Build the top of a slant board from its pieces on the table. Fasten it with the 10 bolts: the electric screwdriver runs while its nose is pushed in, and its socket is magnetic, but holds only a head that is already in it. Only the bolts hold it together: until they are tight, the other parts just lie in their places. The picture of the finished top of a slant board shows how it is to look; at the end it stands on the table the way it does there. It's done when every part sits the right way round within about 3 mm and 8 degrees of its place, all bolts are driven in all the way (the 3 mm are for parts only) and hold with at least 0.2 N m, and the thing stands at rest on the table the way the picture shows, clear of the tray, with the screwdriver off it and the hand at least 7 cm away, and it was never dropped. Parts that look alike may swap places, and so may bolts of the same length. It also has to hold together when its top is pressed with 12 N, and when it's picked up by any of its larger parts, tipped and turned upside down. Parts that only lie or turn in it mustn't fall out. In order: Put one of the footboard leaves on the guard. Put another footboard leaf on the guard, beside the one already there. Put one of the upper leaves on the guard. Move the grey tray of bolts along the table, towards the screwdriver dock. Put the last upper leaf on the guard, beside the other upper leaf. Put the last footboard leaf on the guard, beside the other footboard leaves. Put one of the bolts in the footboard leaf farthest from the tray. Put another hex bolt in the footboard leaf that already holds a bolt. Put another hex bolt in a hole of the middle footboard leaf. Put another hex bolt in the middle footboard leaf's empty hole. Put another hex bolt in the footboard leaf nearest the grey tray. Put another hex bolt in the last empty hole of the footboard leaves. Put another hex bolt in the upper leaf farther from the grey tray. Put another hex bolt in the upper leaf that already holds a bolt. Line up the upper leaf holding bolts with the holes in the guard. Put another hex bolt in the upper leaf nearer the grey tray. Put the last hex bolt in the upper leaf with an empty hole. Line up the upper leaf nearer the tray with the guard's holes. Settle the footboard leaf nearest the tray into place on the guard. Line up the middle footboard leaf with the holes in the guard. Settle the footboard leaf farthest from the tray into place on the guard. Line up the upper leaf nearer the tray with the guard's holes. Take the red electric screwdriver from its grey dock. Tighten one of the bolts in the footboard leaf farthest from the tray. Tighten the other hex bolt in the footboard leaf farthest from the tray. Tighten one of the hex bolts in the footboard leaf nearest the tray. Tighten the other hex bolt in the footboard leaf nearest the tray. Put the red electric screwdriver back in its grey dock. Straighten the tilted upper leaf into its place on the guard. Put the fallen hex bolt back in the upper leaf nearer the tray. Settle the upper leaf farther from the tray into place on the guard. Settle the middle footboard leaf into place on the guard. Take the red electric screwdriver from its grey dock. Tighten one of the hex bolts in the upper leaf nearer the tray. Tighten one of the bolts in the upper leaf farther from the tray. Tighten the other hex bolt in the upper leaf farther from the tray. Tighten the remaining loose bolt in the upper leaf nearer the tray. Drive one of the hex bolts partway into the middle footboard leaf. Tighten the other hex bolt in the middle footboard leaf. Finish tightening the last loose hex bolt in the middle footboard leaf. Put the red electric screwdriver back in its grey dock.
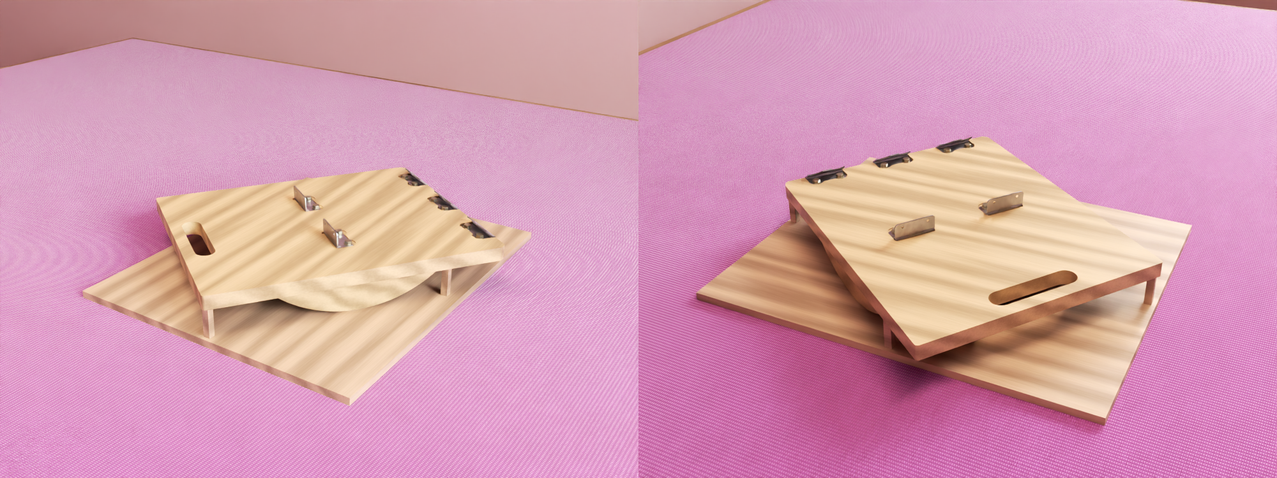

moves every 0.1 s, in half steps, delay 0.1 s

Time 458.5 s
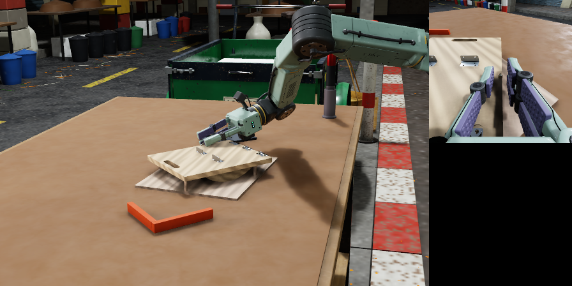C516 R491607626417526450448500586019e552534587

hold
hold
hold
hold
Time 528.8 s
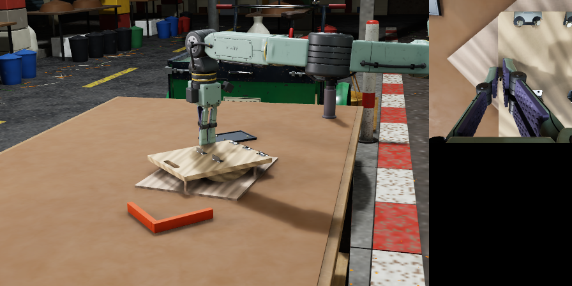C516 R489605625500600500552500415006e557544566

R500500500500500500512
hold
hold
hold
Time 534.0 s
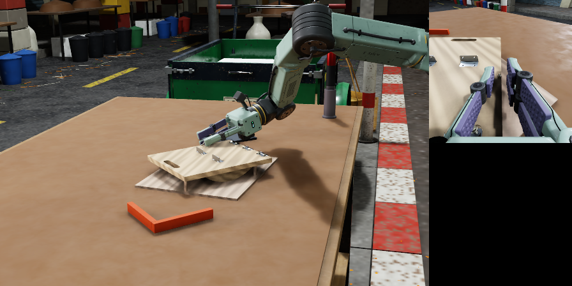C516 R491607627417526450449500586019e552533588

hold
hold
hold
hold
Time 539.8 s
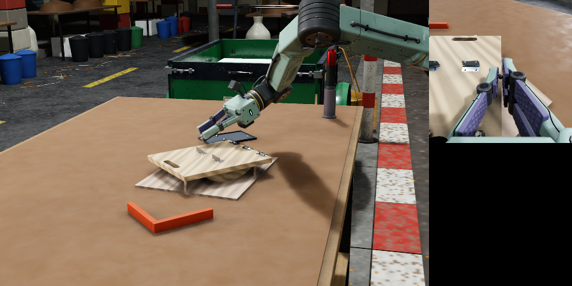C516 R490601626423543453448500585005e555528582

R493470484535524433500e545520375
R490480479532536433500
R489488477528544434500e533526425
R489496477521548435500
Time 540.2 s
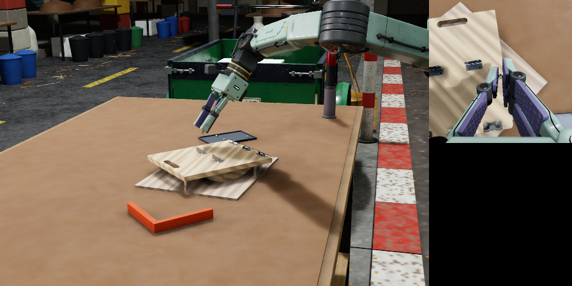C516 R489595623449583479465502594005e563528560

R490500479515552438500
R496502479506560446500
R502502476499570459500
R506504472496576476500
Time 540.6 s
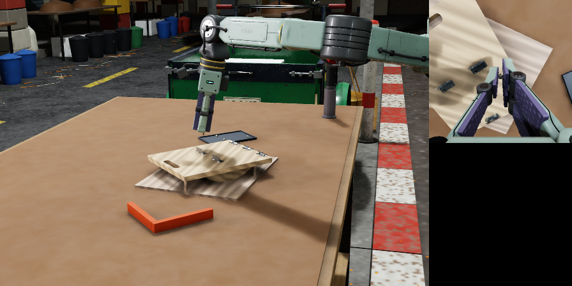C516 R488595618485599500506501600005e564535556

R510504468496578487500
R513504465497578494500
R513504465497578497500
R515504463497578497500
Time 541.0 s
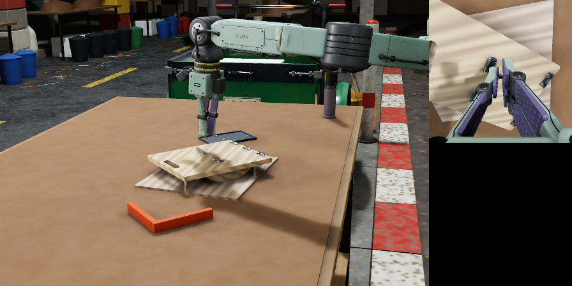C516 R490596611495600503558500581005e564538555

R516504465496580496500
R515504466497582497500
R515502466496580499500
R515500463496580499500
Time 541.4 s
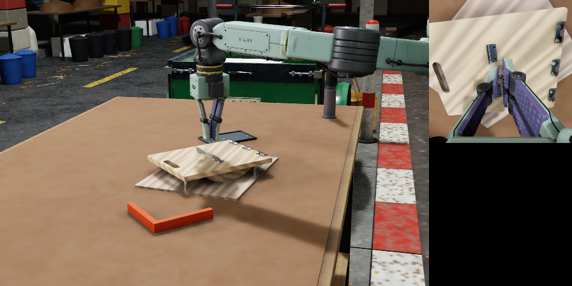C516 R493597604499600503593500536005e567540550

R516500465496576499500
R515508469497566500500
R512516475497556500500
R506526486497532500500
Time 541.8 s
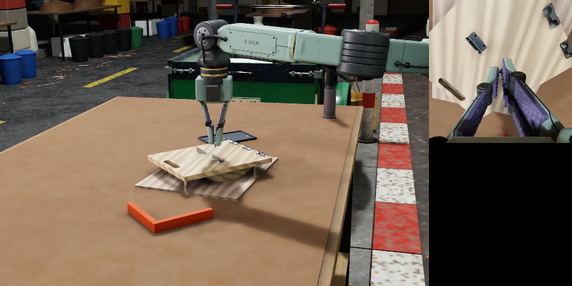C516 R496597597500600501599500484005e570541546

R501532496499512499500
R500524500
hold
R500500500
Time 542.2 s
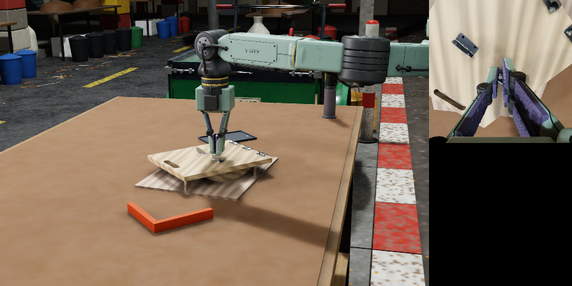C516 R497603596500600500597499475005e571543545

hold
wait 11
R500504500
R501508499
R503508500
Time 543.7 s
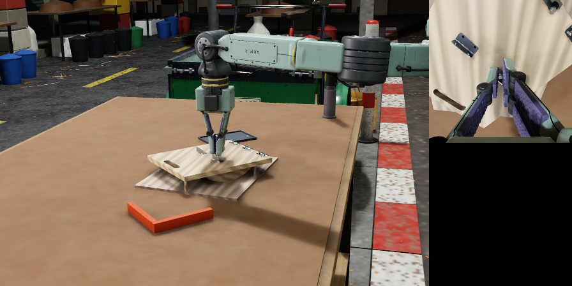C516 R497603596500600499597500475005e571544545

R503508500
R500506500
R499504499
hold
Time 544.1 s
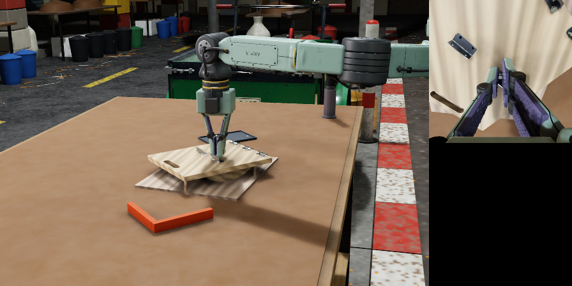C516 R497604596500600500597499475005e571544544

R500504500
R501504499
R504504499
R503504500
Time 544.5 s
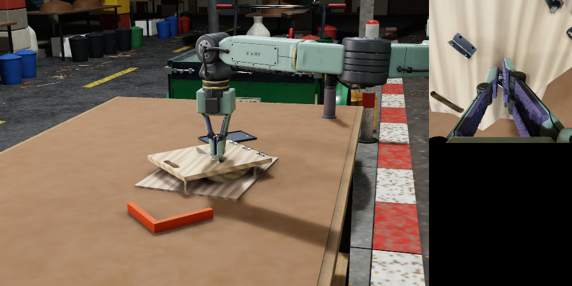C516 R497604596500600500597500475005e571544544

R501504501
R500504500500500500500
R501504499
R500504500
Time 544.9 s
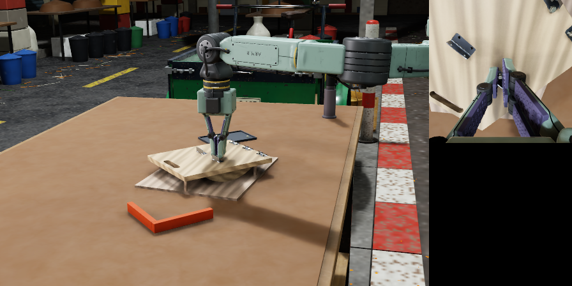C516 R497604596500600499597500475005e571544544

R500504503
hold
R503506500
R501502499
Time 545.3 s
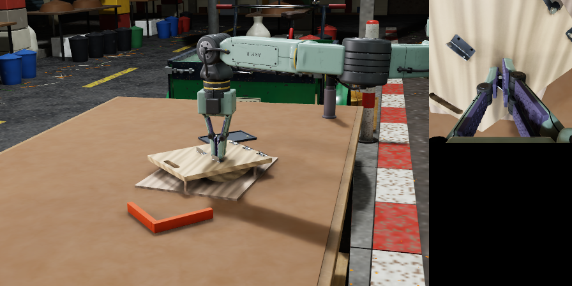C516 R498605596500600499597500475005e571544544

hold
hold
hold
hold
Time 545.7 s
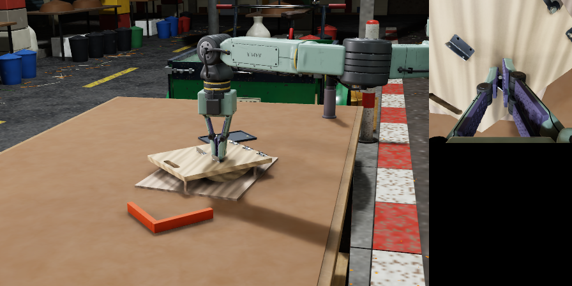C516 R498605596500600500597500475005e571545544

hold
hold
hold
hold
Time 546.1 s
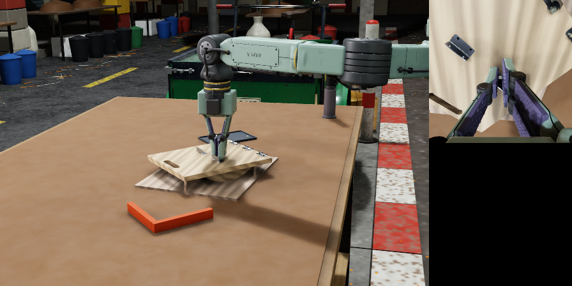C516 R498605596500600500597500475005e571545544

hold
hold
hold
hold
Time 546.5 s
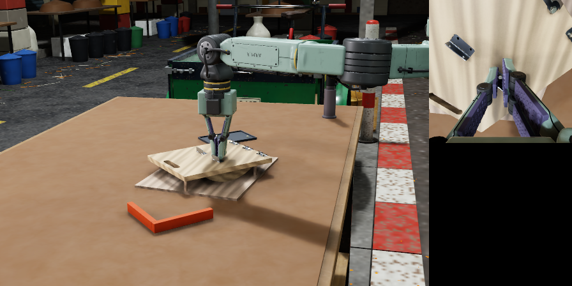C516 R498605596500600500597500475005e571545544

hold
hold
R500502500
R500504500
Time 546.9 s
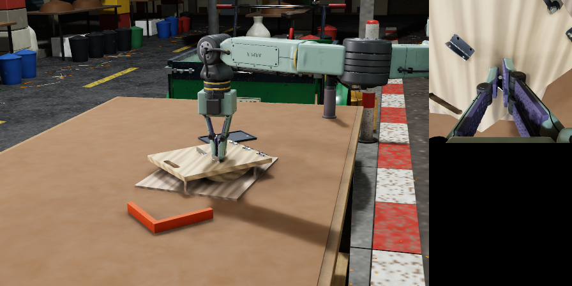C516 R498605596500600500597500475005e571545544

R501504501
hold
hold
hold
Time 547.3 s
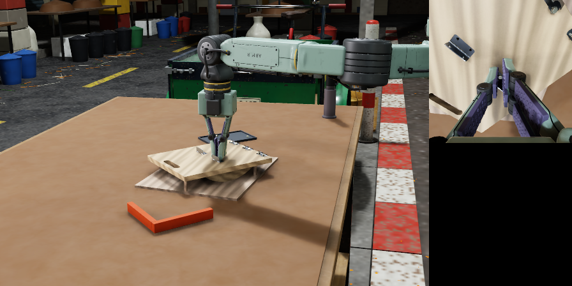C516 R498605596500600499597500475005e571545544

hold
hold
hold
hold
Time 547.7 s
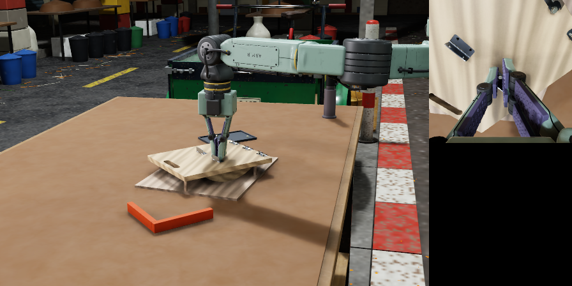C516 R498605596500600499597500475005e571545544

hold
hold
hold
R503502500500500500514
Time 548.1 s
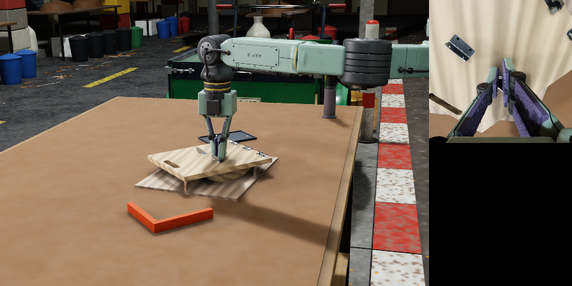C516 R498605596500600499597500475005e571545544

R503502500500500500503
hold
hold
hold
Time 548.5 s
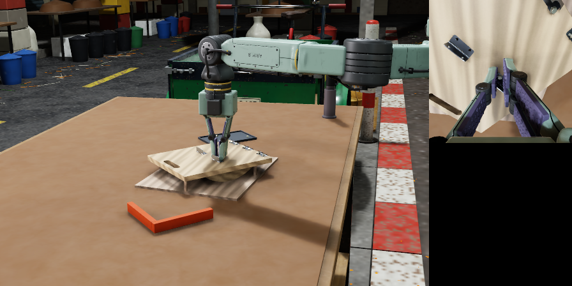C516 R498605596499600499597500475008e572545543

R500498500
R500494500
R499490499
R499486499500500500522
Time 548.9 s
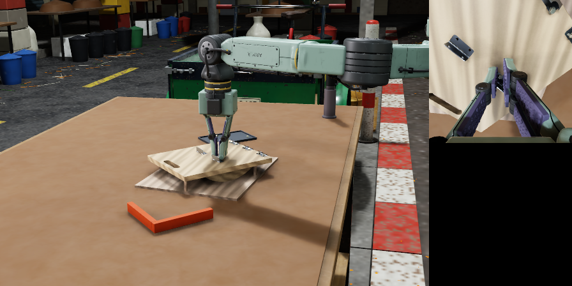C516 R498605596500600499597500475008e572545543

R500486500
R499486501500500500540
R499486501500500500540
R500488500500500500535
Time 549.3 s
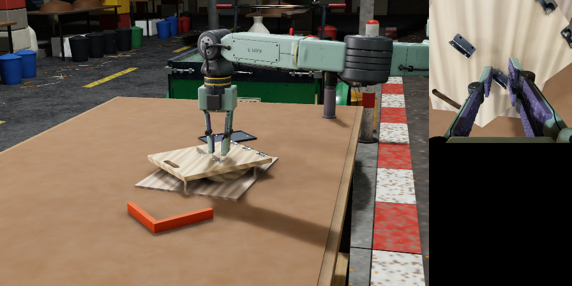C516 R498602596500600499597500475028e572543544

R500492500
R500494500
hold
hold
